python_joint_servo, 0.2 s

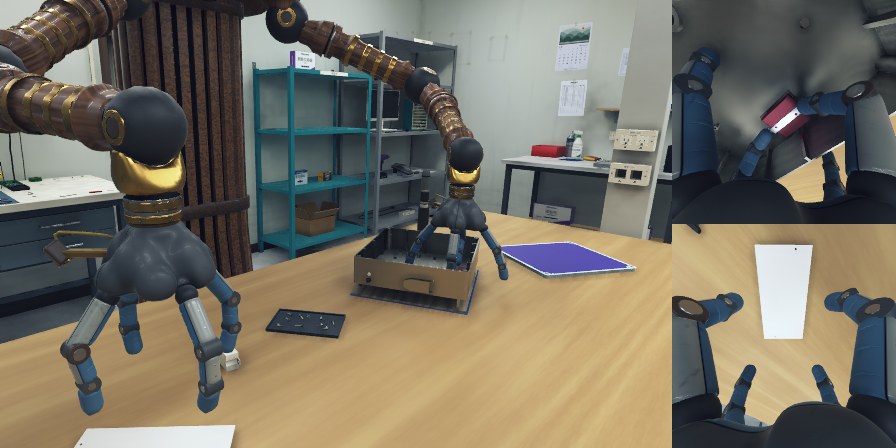R joints 58 62 -86 71 62 -85 -79, 735 -495 893, 0 0 -100, -5 100 0, 149, tips 0 -85 179, 84 0 179, 0 84 179, -84 0 179. L joints 48 68 -111 85 69 -69 -22, 682 280 813, -1 1 -100, -38 92 1, 57, tips 0 38 168, 116 0 177, 1 -39 171, -115 0 177. Torso joints 467. Base. Camera 1220 -706 1198, -67 70 -25, 72 70 1
right.servo_j([1.014, 1.077, -1.494, 1.247, 1.078, -1.481, -1.383])
right.gripper.move(0.149)
right.move_thumb(0.000, -0.085, 0.179)
right.move_index(0.084, 0.000, 0.179)
right.move_middle(0.000, 0.084, 0.179)
right.move_ring(-0.084, 0.000, 0.179)
left.servo_j([0.834, 1.192, -1.943, 1.476, 1.196, -1.197, -0.392])
left.gripper.move(0.057)
left.move_thumb(0.000, 0.038, 0.168)
left.move_index(0.116, 0.000, 0.177)
left.move_middle(0.001, -0.039, 0.171)
left.move_ring(-0.115, 0.000, 0.177)
torso.move(0.467)
base.move(0.000, 0.000, 0.000)

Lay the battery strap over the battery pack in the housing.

right.servo_j([1.015, 1.077, -1.494, 1.248, 1.078, -1.481, -1.383])
right.gripper.move(0.150)
right.move_index(0.085, 0.000, 0.179)
right.move_middle(0.000, 0.085, 0.179)
right.move_ring(-0.085, 0.000, 0.179)
left.servo_j([0.845, 1.211, -1.928, 1.509, 1.205, -1.222, -0.382])
left.move_thumb(0.000, 0.039, 0.170)
left.move_index(0.126, 0.000, 0.172)
left.move_middle(0.000, -0.039, 0.170)
left.move_ring(-0.125, 0.000, 0.172)
